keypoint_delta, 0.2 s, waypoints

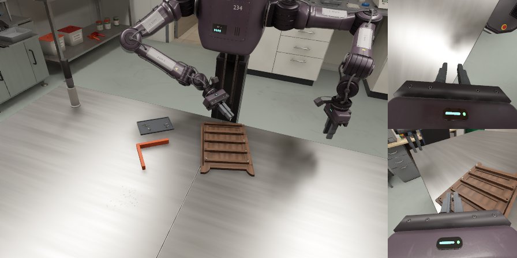R 184 662 982, 63 42 -66, -74 4 -68, 6. L 558 641 850, 0 100 -1, 3 1 100, 24. Base. Camera 1490, 3 60 80, 100 -4 0

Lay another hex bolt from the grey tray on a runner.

R503505500496499494506496502 L500500500
